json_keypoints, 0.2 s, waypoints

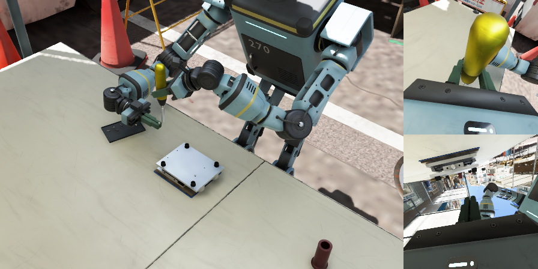R 548 -162 110, -14 98 -12, -99 -14 -2, 2. L 551 -137 274, 30 -81 -51, -94 -35 -1, 35. Base. Camera 1339 746 1136, -56 -49 -67, -66 75 0
{"right": {"points": [564.3, -279.9, 124.5, 558.7, -160.4, 110.7, 537.1, -163.4, 110.3]}, "left": {"points": [514.8, -40.2, 335.3, 525.3, -146.6, 274.3, 576.9, -127.5, 274.7]}, "base": [0.0, 0.0, 0.000]}

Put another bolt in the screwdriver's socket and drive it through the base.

{"right": {"points": [563.2, -275.6, 120.9, 556.1, -155.7, 111.9, 536.3, -158.6, 111.8]}, "left": {"points": [511.1, -55.5, 334.0, 526.3, -160.4, 273.4, 568.7, -144.7, 273.7]}}
